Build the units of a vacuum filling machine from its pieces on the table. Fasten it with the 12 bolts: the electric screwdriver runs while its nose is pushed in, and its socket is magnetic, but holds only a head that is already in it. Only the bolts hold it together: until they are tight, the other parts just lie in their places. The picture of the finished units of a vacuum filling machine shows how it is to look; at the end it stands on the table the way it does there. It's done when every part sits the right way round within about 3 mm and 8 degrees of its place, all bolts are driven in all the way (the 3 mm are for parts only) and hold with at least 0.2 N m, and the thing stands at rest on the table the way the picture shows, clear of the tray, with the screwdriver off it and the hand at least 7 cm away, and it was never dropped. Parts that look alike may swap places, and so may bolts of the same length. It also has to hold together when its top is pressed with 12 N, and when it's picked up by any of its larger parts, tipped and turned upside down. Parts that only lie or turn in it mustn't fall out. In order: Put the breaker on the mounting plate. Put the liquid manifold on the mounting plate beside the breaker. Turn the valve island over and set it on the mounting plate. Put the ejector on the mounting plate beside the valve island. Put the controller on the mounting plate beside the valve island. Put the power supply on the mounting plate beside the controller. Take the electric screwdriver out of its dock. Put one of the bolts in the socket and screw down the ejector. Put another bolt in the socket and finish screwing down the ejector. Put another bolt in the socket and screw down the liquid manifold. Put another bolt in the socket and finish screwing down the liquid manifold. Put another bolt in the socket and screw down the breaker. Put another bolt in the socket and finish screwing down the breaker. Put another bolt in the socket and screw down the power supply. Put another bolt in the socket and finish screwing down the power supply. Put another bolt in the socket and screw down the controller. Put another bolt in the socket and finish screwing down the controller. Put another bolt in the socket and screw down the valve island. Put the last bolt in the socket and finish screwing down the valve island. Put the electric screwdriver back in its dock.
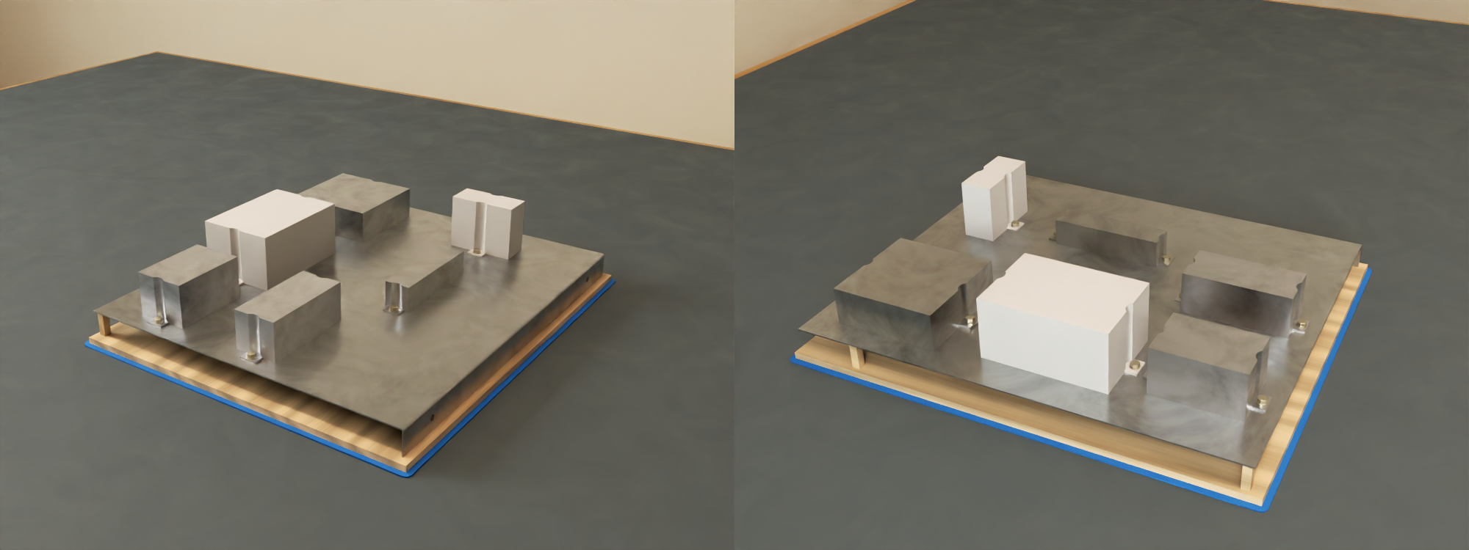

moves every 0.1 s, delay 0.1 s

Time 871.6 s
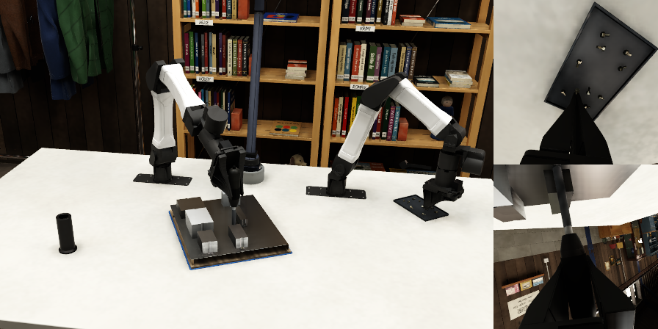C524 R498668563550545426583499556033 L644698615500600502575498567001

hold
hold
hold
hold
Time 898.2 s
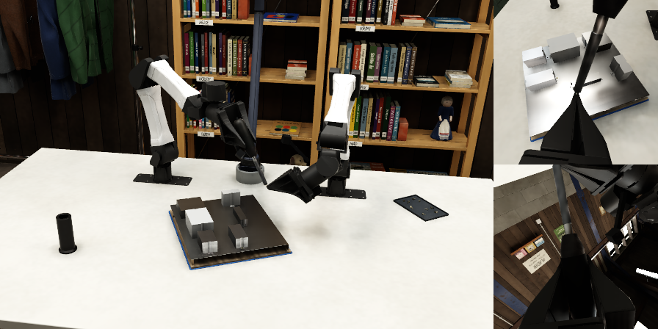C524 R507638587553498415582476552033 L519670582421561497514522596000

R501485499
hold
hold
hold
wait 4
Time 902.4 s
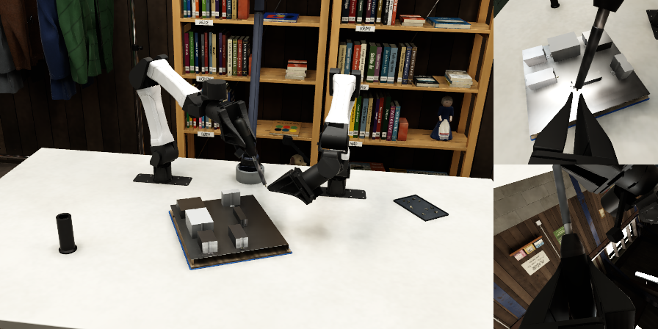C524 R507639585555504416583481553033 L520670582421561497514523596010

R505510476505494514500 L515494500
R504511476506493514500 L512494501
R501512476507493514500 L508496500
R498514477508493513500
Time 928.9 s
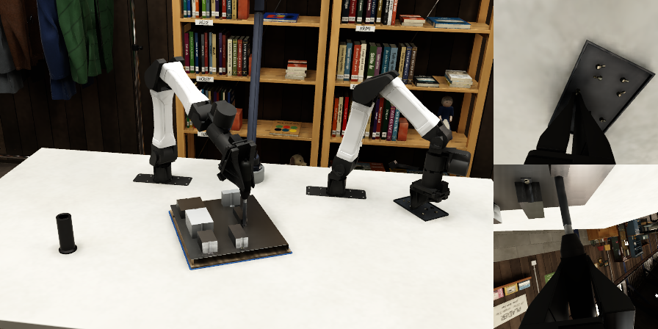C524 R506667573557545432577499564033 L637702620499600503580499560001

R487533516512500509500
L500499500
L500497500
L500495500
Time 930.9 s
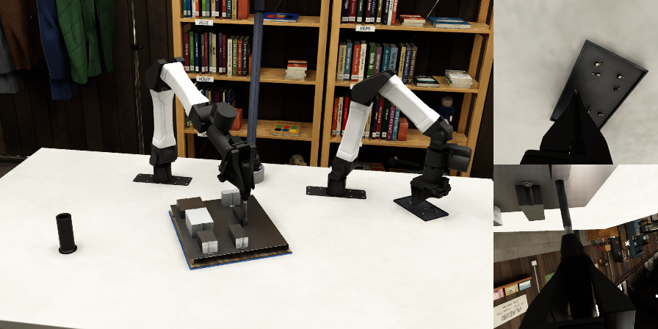C524 R506668573557545432577499564033 L636698620499600503580499560001

hold
hold
R488531517
hold
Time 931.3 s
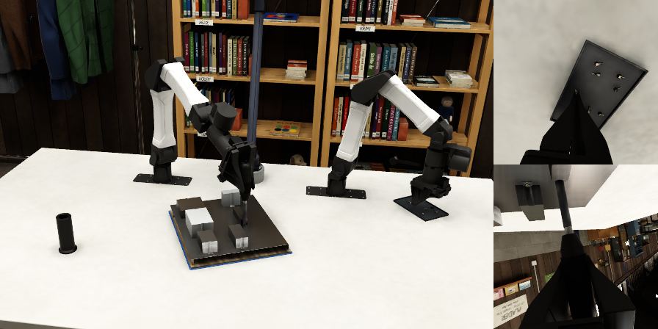C524 R506668573557545432577499564033 L636698620499600503580499560001

hold
hold
hold
hold
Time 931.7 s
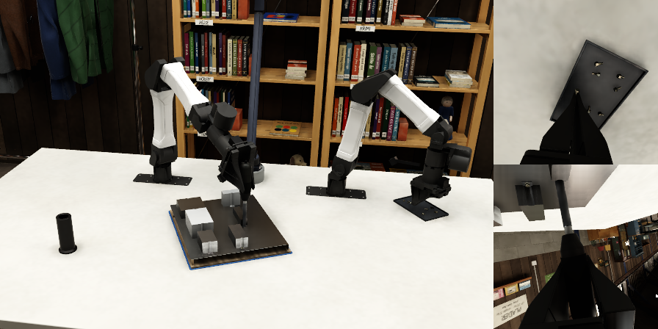C524 R506668573558545432577499564033 L636698620499600503580499560001

hold
R487532517
hold
R487532516
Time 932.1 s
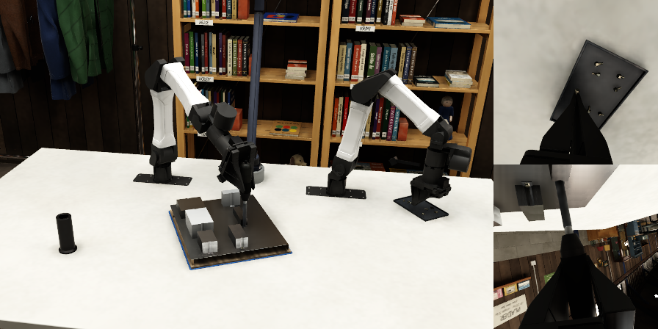C524 R506668573558545432576500565033 L636698620499600503580499560001

hold
hold
hold
hold
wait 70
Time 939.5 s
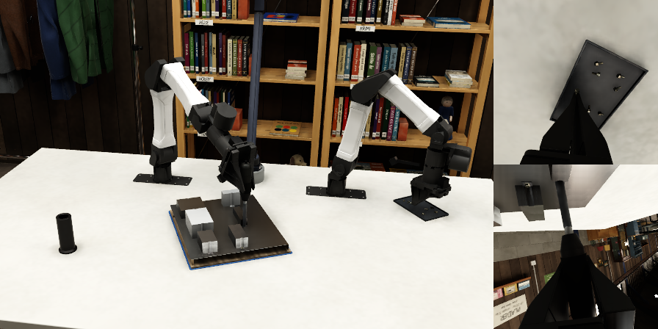C524 R506668573558545432576499565033 L636698620499600503580499560001

hold
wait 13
R488527515511500508500 L500498500
R493515510508500505500 L500493500
R498503505504500502500 L499487497
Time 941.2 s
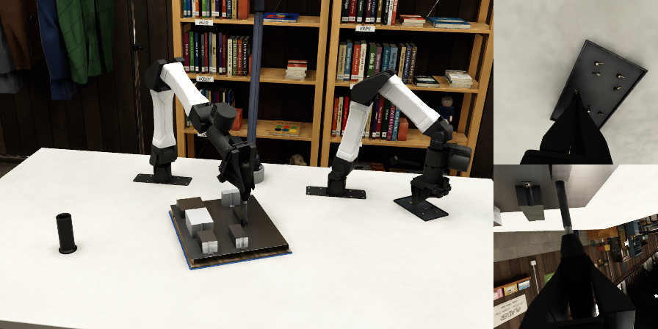C524 R506668573558545432576499565033 L637697620499600503580499560001

R501493499499500498500 L493482487498501502500
R504486496496500496500 L484481476497501503500
R505484495 L475487464495501505500
R504482495 L468494458495500506500
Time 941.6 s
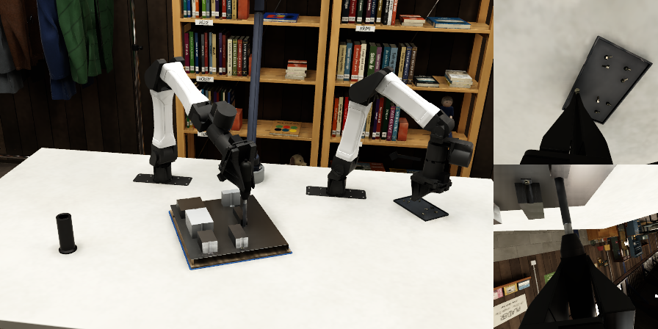C524 R506666573558544432576499564033 L632692612496600499580504559001

R505480496 L462498456495500508500
R504480495496500496500 L458499458496501508500
R503481494 L455498461496501509500
R503479494 L453498465497501509500
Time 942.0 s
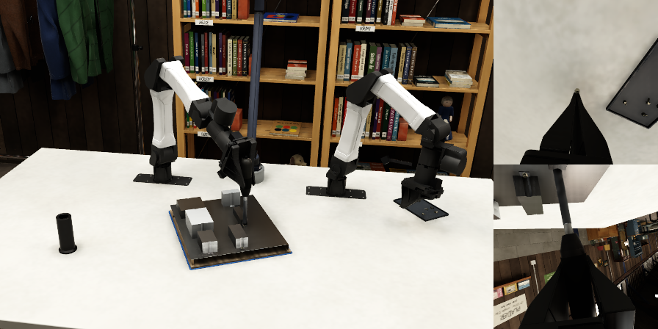C524 R506663573558544432576499564033 L617691596486599493580516558001

R503473493 L451498468498500510500
R503465495495499496500 L448498471500501510500
R504455499491497493500 L447496475501501510500
R505448505486494490500 L445495478501501510500
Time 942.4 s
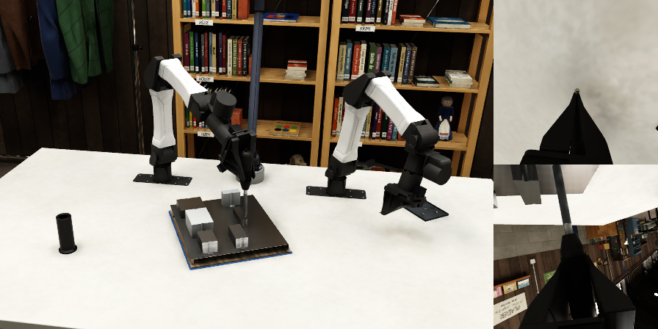C524 R506655573560541432576499566033 L599690584474596491578527557001

R505445510484492488500 L445493481502501511500
R504444514482490487500 L444492485503501511500
R501447518482490487500 L443492489504501510500
R499450522482489488500 L442492493505501510500
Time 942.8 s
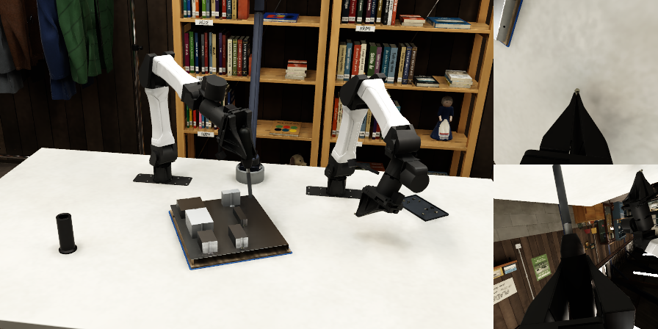C524 R506639579572523434568501574033 L578687578461592494575536556001

R497455526482489489500 L442491497506502510500
R496462529482488490500 L443490501507502509500
R494472532482487491500 L442489505508502509500
R494482535482487493500 L441489508509502509500
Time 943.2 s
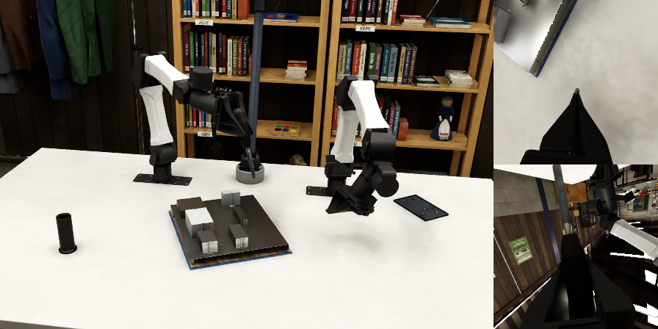C524 R504630590582505444556507582033 L556684577450586503571540558001

R493494538483486495500 L442489511510503508500
R494503536485487496500 L443488514511503507500
R498507527488489496500 L444487518512503507500
R501506517491493497500 L446486523512503506500
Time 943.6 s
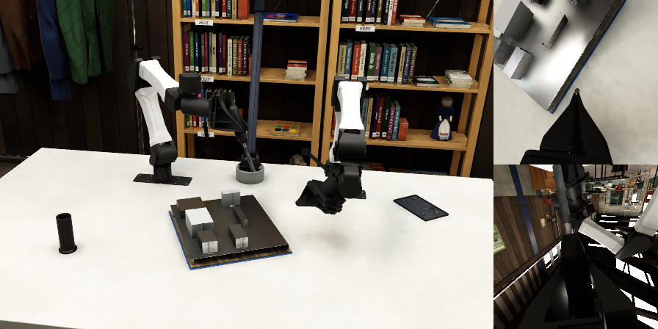C524 R502635603591496458542517589033 L535680582441579516570539560001

R502501507493496497500 L449486526513504506500
R502495501 L455487527513504504500
R502490499 L463489524511503503500
L471491520508502502500
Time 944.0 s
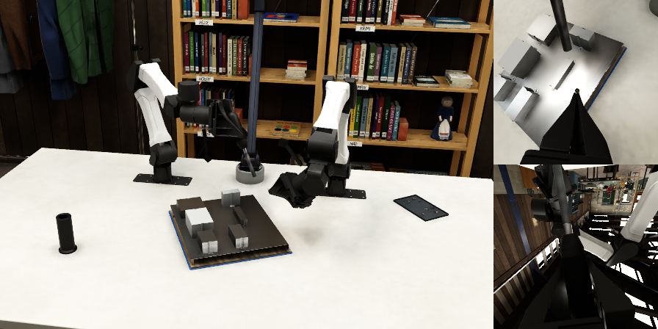C524 R502638604592496461539518590033 L518675591438572530570534562001

L481494513506502501500
L489496508
L494496504
L497495502
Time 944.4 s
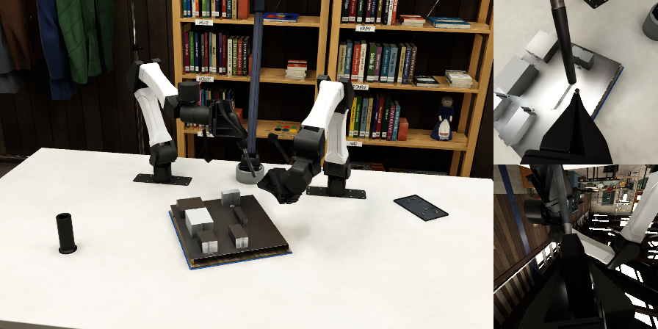C524 R502639604592496461539518590033 L512673595438570535571532563001

L498495501500499501500
L498495501
hold
hold
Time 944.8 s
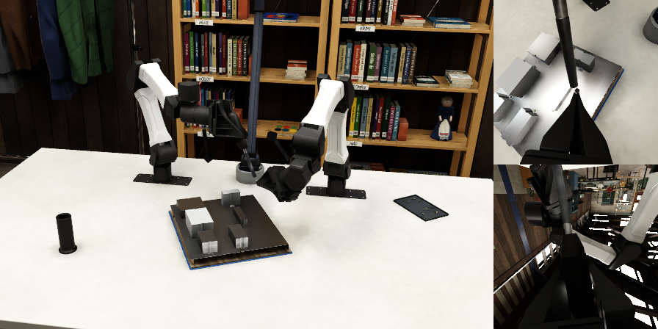C524 R502639604592496461539518590033 L512672595437570535570532563001

L500499500
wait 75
L499499500501500500500
L499498501502500500500
L499498501503499500500
L499497501503498500500
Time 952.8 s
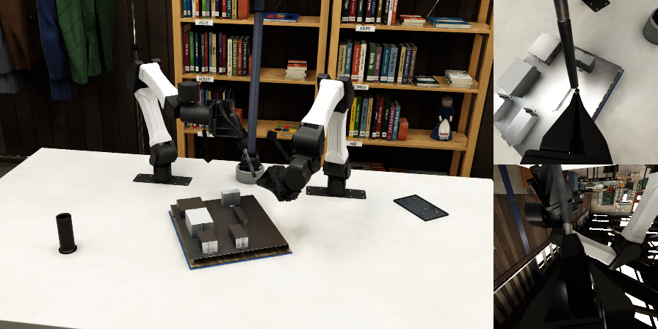C524 R502639604592496461539518590033 L512671595437569535570531564001

L498497501503498500500
L498497502
L499496501
R501487500 L499496501
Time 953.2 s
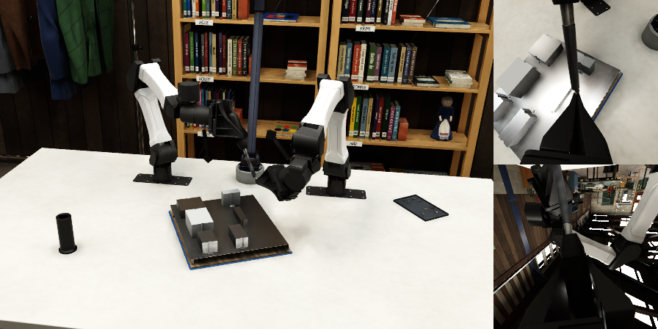C524 R502639604592496461539518590033 L511670595437568536569529566001

R501488500 L499496502
R501489499495500497500 L499497502501500501500
R500490499496500498500 L498496501502500501500
R500491498 L497496500
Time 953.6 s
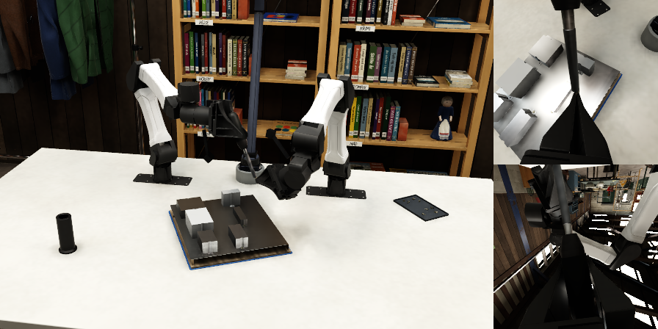C524 R502639605592496461539518590033 L511670595437568536569529566001

L496496500502500502500
R501492499497501499500 L496496500
R501492499 L496495500
R500493499 L496494500
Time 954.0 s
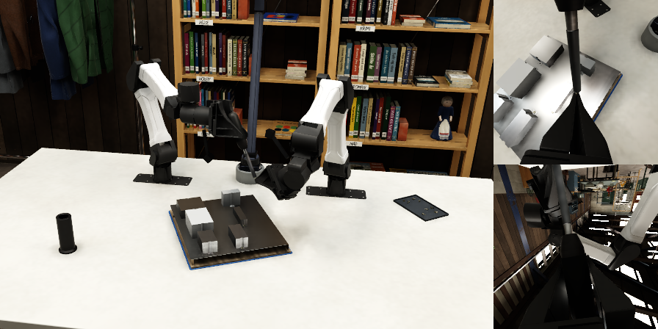C524 R503639605592496461539518590033 L511670595437568537570529566001

L496494500504498501500
R501494499498500498500 L497495501508495498500
R501495499 L499495501512492495500
R501495500498500499500 L499494502514491494500
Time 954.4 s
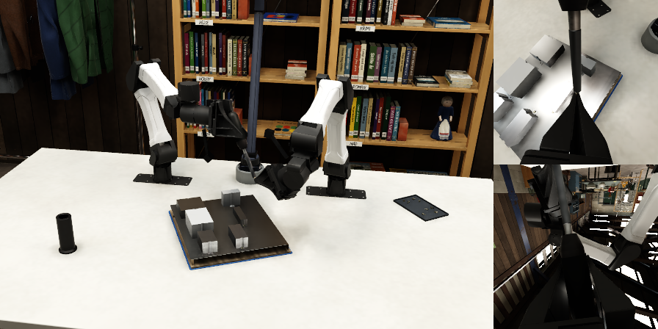C524 R502639604592496460540518590033 L511670595438569538568524569001

R500495500499500499500 L499493503514491495500
R500496500 L499493504513492496500
R501497500500501498500 L499494505510493498500
R501497500502505497500 L498493505506493501500
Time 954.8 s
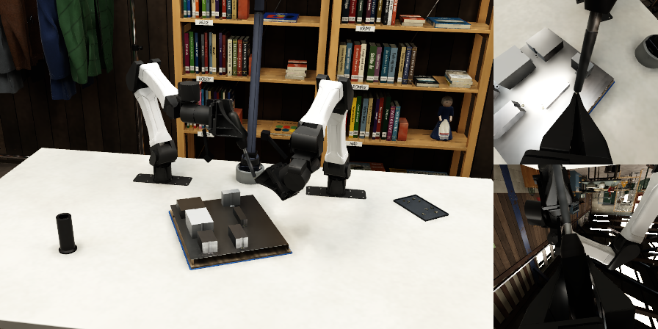C524 R502638604592496460540518590033 L511669595440569541562507578001

R501497500503508496500 L497493504503493504500
R500497499504511495500 L497492502501493506500
R500497499504511494500 L496493501500493506500
R500497499504511494500 L496493502499493506500
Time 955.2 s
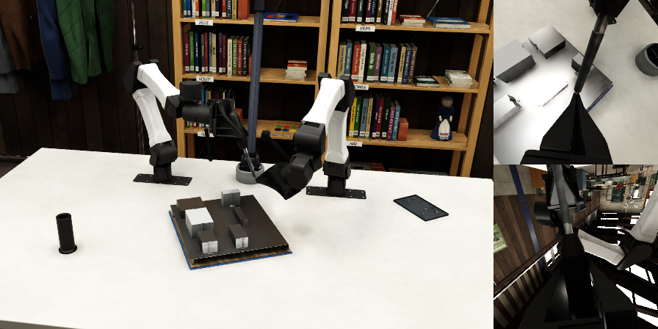C524 R503638604587495451550512586033 L511669596437568537556507583001

R500497499504511494500 L497494501499493506500
R500496499504511494500 L497493501499493506500
R500496499504511494500 L497493501499493507500
R500496500504511494500 L497493501499493507500
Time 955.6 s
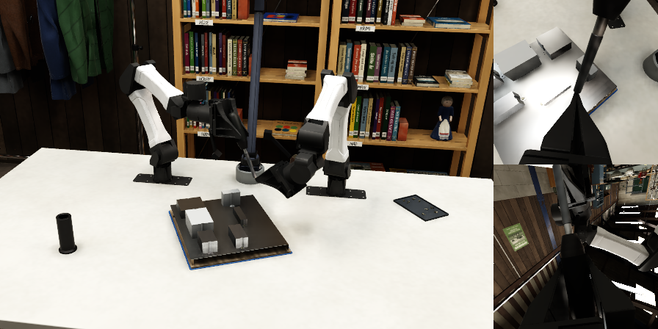C524 R502639604578494438562504578033 L511669595432568528548512587000

R500496500504511494500 L496493502499494507500
R500496499504511494500 L496493502498494506500
R500496499504510494500 L496493501498494506500
R500497499504510494500 L497493500498494506500
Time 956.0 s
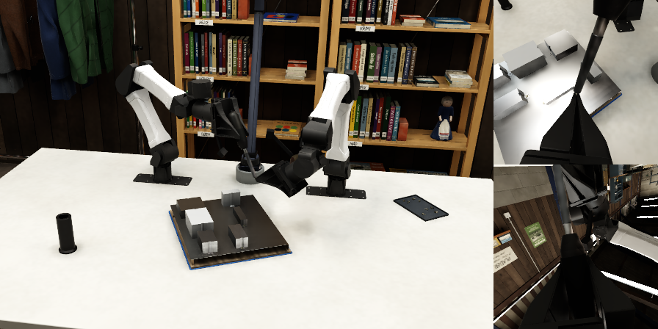C524 R502639603568494427573496568033 L511669596427566520540517590001

R501497500504511494500 L497493500498494506500
R501498500505511494500 L497493501497494506500
R500496500504509494500 L498495500497495505500
R500490500501506493500 L500499498498496503500
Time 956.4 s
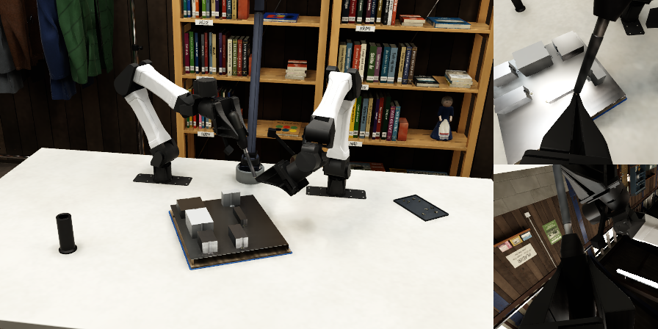C524 R502639603556495417582488556033 L511669596424564511532522592001

R500486501498502493500 L501503496498497500500
R501486501 L501505496
R501486500497500494500 L501505496
hold
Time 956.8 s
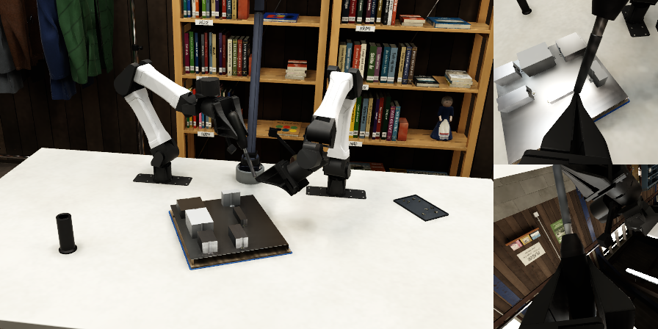C524 R501638603553495415584486553033 L511670596423563508529524592000

hold
hold
hold
hold
hold
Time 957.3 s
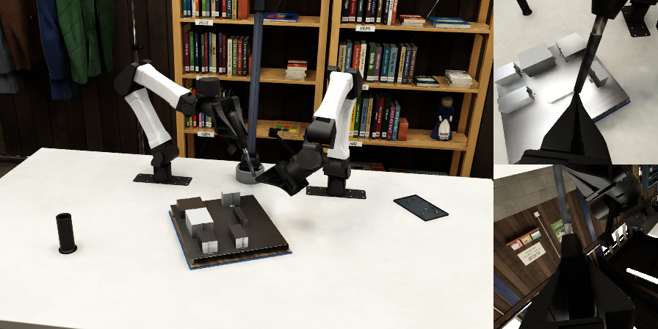C524 R501639603552495415584486553033 L511670595423563508529524592000

hold
L502504497
hold
hold
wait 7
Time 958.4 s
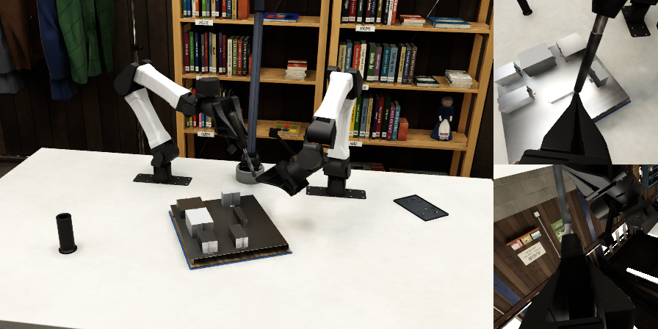C524 R501638603552495415584486553033 L511670595423563508529524593000

hold
hold
hold
hold
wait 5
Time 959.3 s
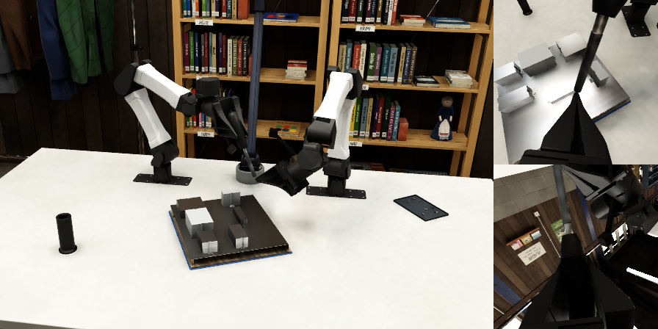C524 R501638603552495415584486553033 L511670595423563508529524593000

hold
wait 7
L501502498500499498514
L500501499500500500510
R502487500 L500500500
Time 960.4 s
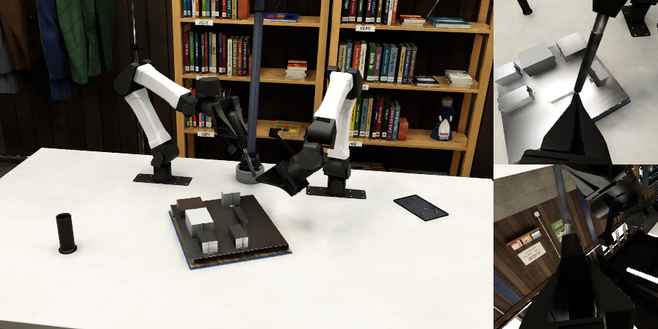C524 R501638603552495415584485553033 L511670595423563508529524593014

hold
R501486500
R500484501 L501502499500501500500
R502485499498498499500 L503502499
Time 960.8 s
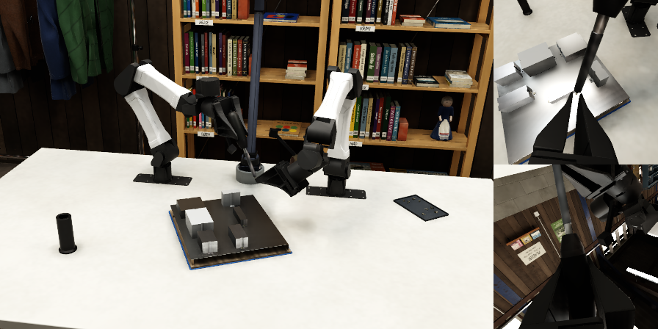C524 R501638603552495415584485553033 L511670595423563508530524592010

R504490493500496505500 L506502498
R505496489502494510500 L510499497
R505501486504493512500 L514496497
R504505486506492512500 L514493497
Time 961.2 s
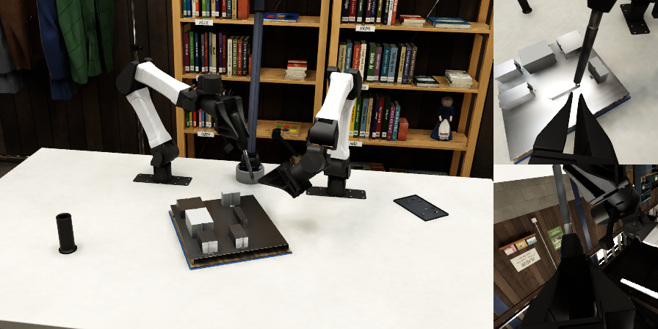C524 R502640600558508419582496558033 L515670594423563509530524592010

R502507487508491512500 L511494498
R499508488510491511500 L507496499
R497508490511491510500
R496509491510492507500
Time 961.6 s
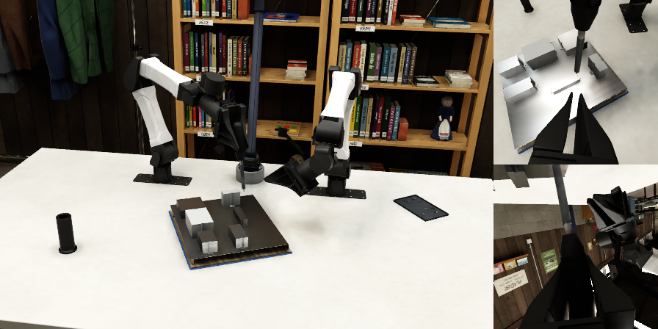C524 R501648596563532429575501566033 L518668594423563509530524592010

R497513493507494505500
R499515494503496502500
R501514494
R503512495
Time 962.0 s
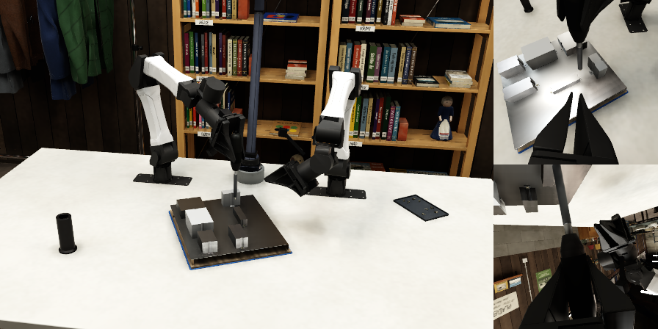C524 R499657596564544437571500571033 L518669594423563509530524592010

R504508494496500496500
R505503494
R505498494
hold
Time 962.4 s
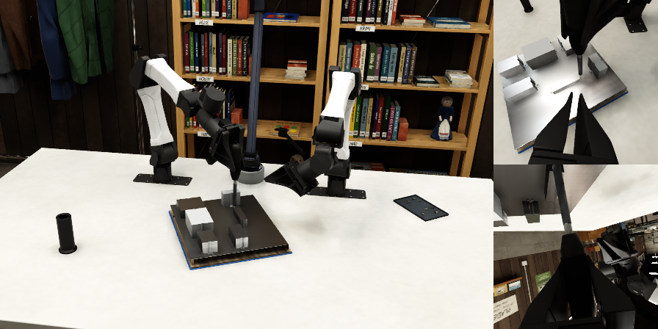C524 R499663595563544437571499571033 L518669594423563509530524592010

R505491495
hold
hold
R505489495
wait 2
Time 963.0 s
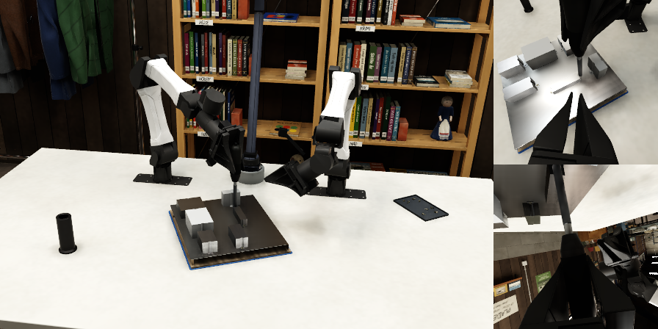C524 R499663595563544437571499571033 L518669594423563509530524592010

hold
hold
hold
hold
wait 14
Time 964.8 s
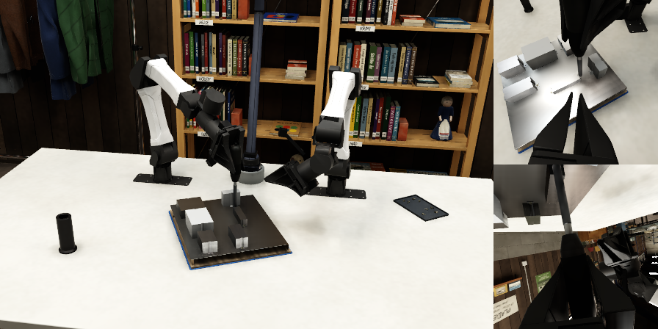C524 R499663595563544437571499571033 L518668594423563509530524592010

hold
hold
hold
hold
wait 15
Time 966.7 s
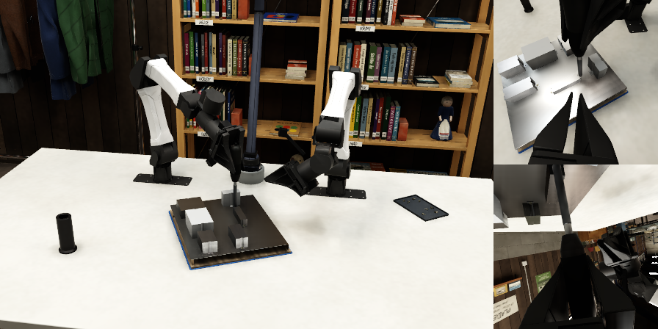C524 R499663595563544437571499571033 L518668594423563509530524592010

hold
hold
hold
hold
hold
hold
L500499500
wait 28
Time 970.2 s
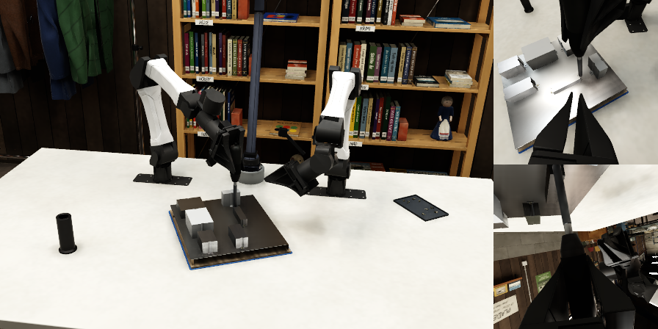C524 R499663595563544437571499571033 L518668594423563509530524592010

hold
hold
hold
hold
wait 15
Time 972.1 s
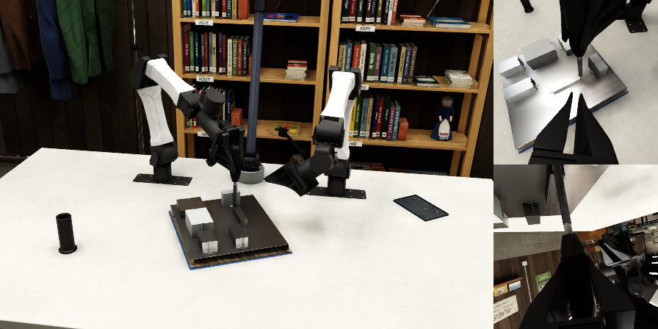C524 R499663595563544437571499571033 L518668594423563509530524592010

hold
hold
hold
hold
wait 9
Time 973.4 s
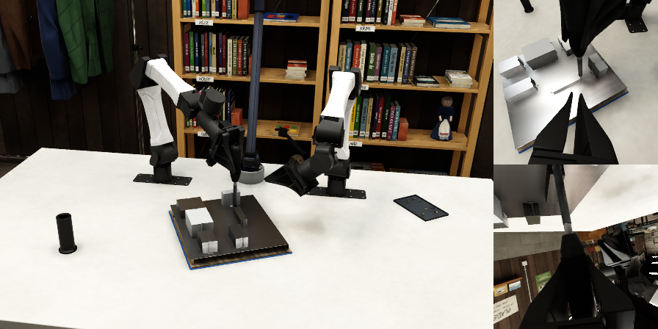C524 R499663595563544437571499571033 L518668594423563509530524592010

hold
hold
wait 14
L501500499
R506489492497500496500 L505502495499499499500
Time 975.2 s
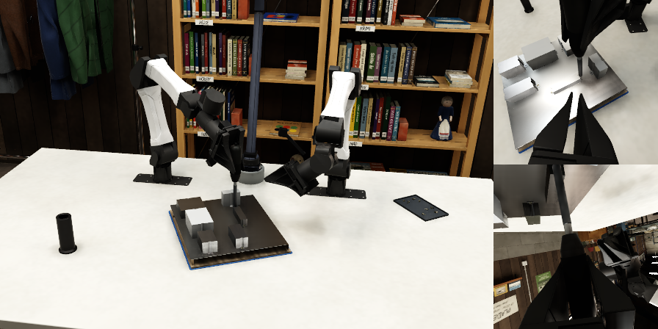C524 R499663595563544437571499571033 L518668594423563509530524592010

R506489490498500496500 L511506489497497497500
R506489489 L521509481495495495500
R506489491497500496500 L530512473492494493500
R506489492 L537514469491493491500
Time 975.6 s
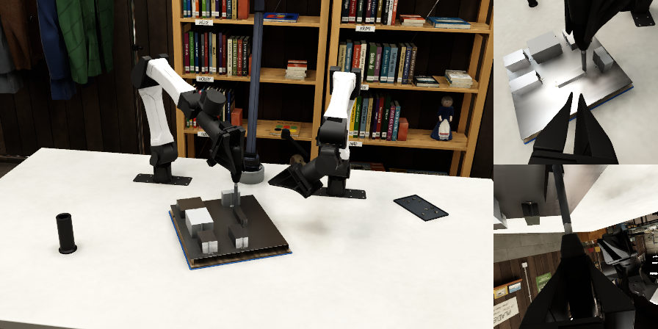C524 R499663594564545438571498571033 L523671589425567502527527592010

R506489492 L542515468492493489500
R505489493 L546514471493493489500
L549513474493493488500
R505489494 L550513478494494488500
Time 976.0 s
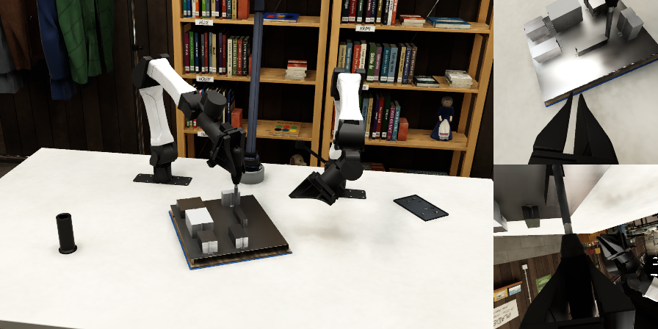C524 R500664594564546438571497571033 L539676577436576488523533592010

L552513480495494488500
R505489494 L553513485496495488500
R505490494 L554514489497495488500
R504492496496500497500 L555514493498495488500
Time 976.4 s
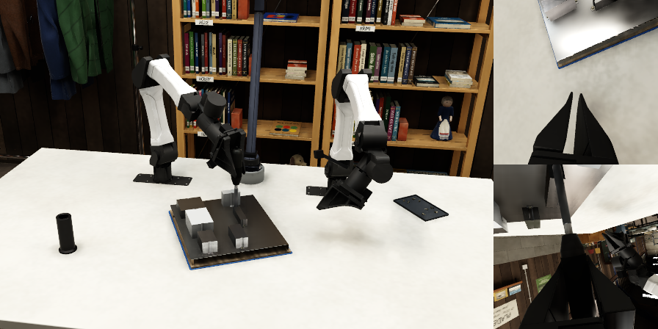C524 R500665594564546438571497571033 L559681571450584479521536591010

R502493499496500498500 L556513497499496489500
R500498502497500499500 L557512501500496489500
R498502504498500500500 L555511505501496489500
R498503503 L556510508502497489500
